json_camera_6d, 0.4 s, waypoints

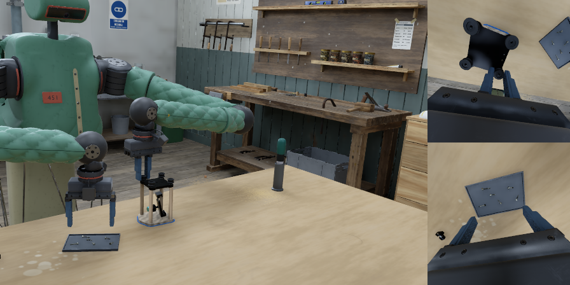R -336 216 1173, -6 97 23, 99 2 15, 100. L -227 106 1370, -5 97 24, -77 11 -63, 21. Camera 1344, 5 -97 -24
{"right": {"position": [-0.336, 0.216, 1.173], "rotation": [-0.145, -0.237, 0.961, 0.988, 0.020, 0.154], "gripper": 0.100}, "left": {"position": [-0.227, 0.106, 1.370], "rotation": [0.638, 0.217, -0.739, -0.768, 0.113, -0.630], "gripper": 0.021}}

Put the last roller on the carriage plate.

{"right": {"position": [-0.337, 0.216, 1.172], "rotation": [-0.145, -0.236, 0.961, 0.988, 0.021, 0.154], "gripper": 0.100}, "left": {"position": [-0.227, 0.106, 1.370], "rotation": [0.638, 0.216, -0.739, -0.768, 0.113, -0.630], "gripper": 0.034}}
